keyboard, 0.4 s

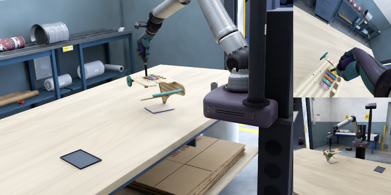R -34 339 1906, 0 100 -1, -57 1 82, 26, tips 13 25 124, 22 64 126, 5 66 125, -13 59 122, -28 61 109. Base. Camera 622, -2 28 96, 100 6 0

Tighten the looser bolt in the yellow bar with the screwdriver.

> f2 x15 thumb 1 1 -1
